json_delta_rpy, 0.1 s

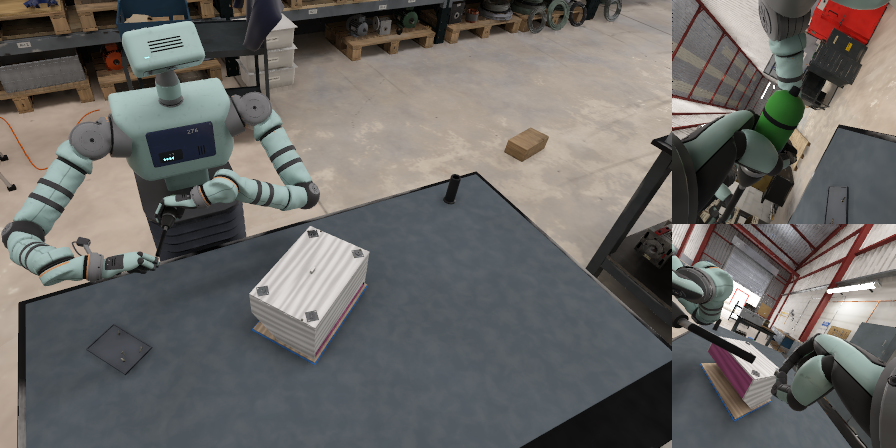R 497 -159 296, -10 62 -78, 39 74 55, 0, tips 15 35 90, 16 44 91, 6 38 53. L 315 -113 267, 11 -57 -81, 28 80 -52, 0, tips 12 -34 103, 17 -39 104, 4 -37 101. Base. Camera 1314 -112 1151, -64 34 -69, 42 90 5

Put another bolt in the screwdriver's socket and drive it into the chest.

{"right": {"position": {"x": -4.9, "y": 2.1, "z": 0.2}}}
